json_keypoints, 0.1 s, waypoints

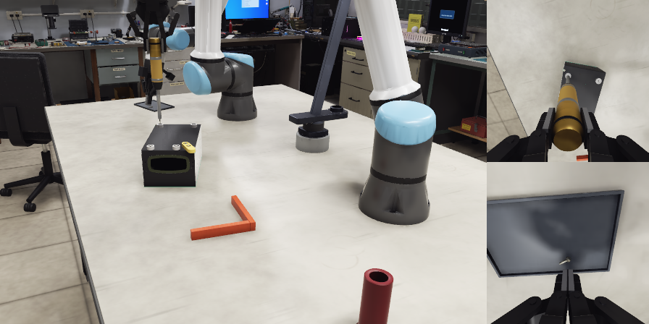R 334 -654 41, 24 7 -97, -26 97 1, 0. L 442 -91 321, 0 0 -100, -97 24 0, 30. Camera 755 1112 471, -40 -84 -36, -91 42 1
{"right": {"points": [305.1, -662.1, 157.0, 336.4, -663.2, 40.8, 331.2, -643.9, 40.9]}, "left": {"points": [442.1, -91.4, 440.8, 418.2, -85.1, 320.8, 466.3, -97.3, 320.9]}}

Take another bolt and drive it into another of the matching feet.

{"right": {"points": [303.7, -663.9, 150.9, 335.6, -665.0, 34.8, 330.4, -645.7, 34.9]}, "left": {"points": [442.1, -91.4, 434.8, 432.4, -88.6, 314.8, 452.1, -93.8, 314.8]}}
